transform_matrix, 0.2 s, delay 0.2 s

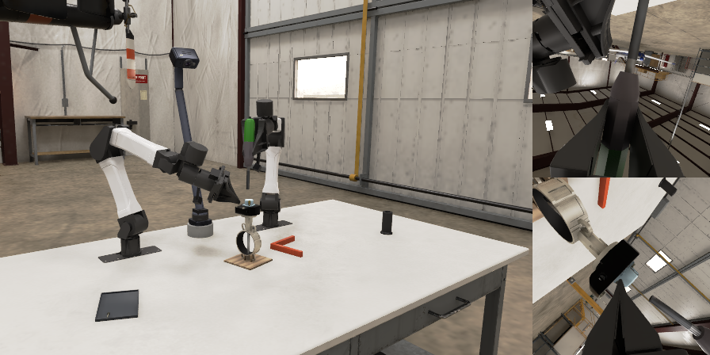R 323 -52 199, 50 79 -36, -54 61 58, 0. L 327 -9 351, 55 -82 -17, 83 55 3, 30. Camera 1438 -815 511, -77 61 -17, 62 79 2
right matrix: -0.679 -0.536 0.501 0.323 0.099 0.609 0.787 -0.052 -0.727 0.584 -0.361 0.199; gripper: 0.000
left matrix: -0.068 0.832 0.551 0.327 0.157 0.554 -0.817 -0.009 -0.985 0.031 -0.168 0.351; gripper: 0.030

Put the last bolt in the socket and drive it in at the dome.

right matrix: -0.696 -0.523 0.493 0.320 0.090 0.617 0.782 -0.053 -0.712 0.589 -0.382 0.196
left matrix: -0.067 0.832 0.551 0.327 0.156 0.554 -0.818 -0.009 -0.986 0.031 -0.167 0.352; gripper: 0.020
